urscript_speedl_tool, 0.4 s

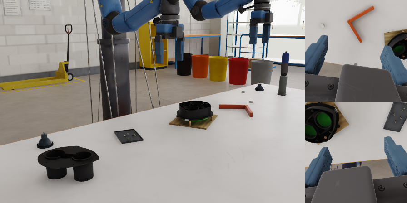R 61 117 1061, 0 100 1, -74 1 -68, 94. L 456 69 1267, 0 100 0, -74 0 -67, 94. Base. Camera 389, 0 25 97, 100 1 0

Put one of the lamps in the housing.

speedl(in_tool([0.000, 0.000, 0.000, 0.00, 0.00, 0.00]), a=5) # right
rq_move(0) # right
speedl(in_tool([0.000, 0.000, 0.000, 0.00, 0.00, 0.00]), a=5) # left
rq_move(0) # left
set_base([0.019, 0.061, -0.112])
